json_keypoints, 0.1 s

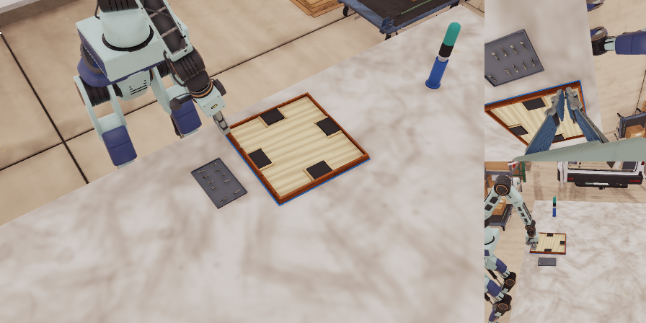R 376 103 76, 2 30 -95, -100 5 0, 6. Base. Camera 1208 -375 1099, -53 34 -78, 56 83 -1
{"arm": {"points": [373.8, 66.8, 190.1, 389.0, 102.4, 75.8, 362.8, 103.8, 75.7]}, "base": [0.0, 0.0, 0.000]}

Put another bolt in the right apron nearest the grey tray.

{"arm": {"points": [358.4, 59.9, 171.0, 374.1, 112.9, 63.8, 349.3, 114.3, 63.7]}, "base": [0.0, -0.1, 0.000]}
